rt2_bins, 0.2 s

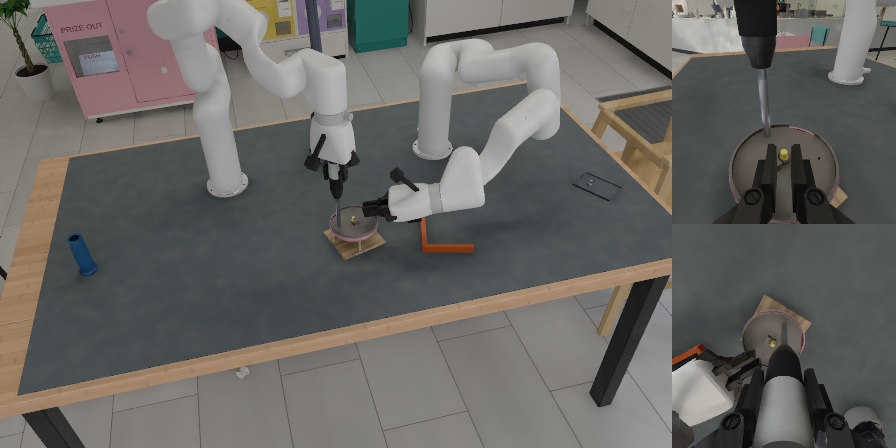R 413 -54 241, 0 0 -100, -68 -73 0, 34. L 417 37 106, -29 -94 -21, -96 29 0, 12. Camera 1552 -257 1082, -74 13 -66, 22 97 -6

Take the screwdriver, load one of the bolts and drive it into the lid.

0 127 127 126 128 128 128 255 128 128 128 128 128 128 221
